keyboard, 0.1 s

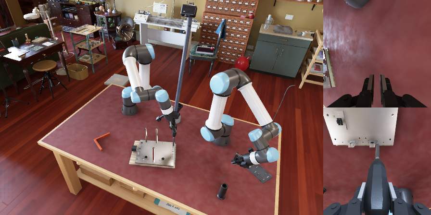R 106 1020 1102, 33 94 -4, 9 1 100, 32. L 506 1149 915, -46 78 43, 71 61 -35, 10. Camera 1252, 1 61 79, 100 -2 0

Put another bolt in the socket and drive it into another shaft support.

R> x10 L> d14 f3 s5 k4 e2 l1
